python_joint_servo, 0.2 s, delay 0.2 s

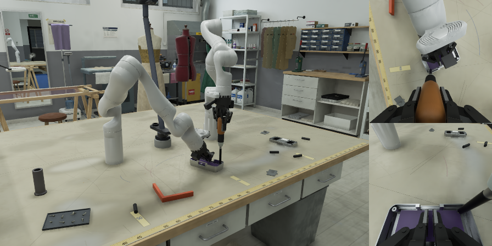R joints -10 62 -47 111 -16 18 106, 387 21 45, -21 67 -71, 96 30 0, 8. L joints 47 25 19 92 -11 63 -107, 437 59 218, 0 -4 -100, -99 14 -1, 36. Camera 1424 -866 599, -78 56 -27, 58 81 0
right.servo_j([-0.179, 1.075, -0.818, 1.944, -0.280, 0.318, 1.845])
right.gripper.move(0.008)
left.servo_j([0.829, 0.441, 0.333, 1.613, -0.190, 1.100, -1.872])
left.gripper.move(0.036)

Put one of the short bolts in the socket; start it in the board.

right.gripper.move(0.009)
left.servo_j([0.830, 0.442, 0.333, 1.619, -0.190, 1.094, -1.872])
left.gripper.move(0.020)
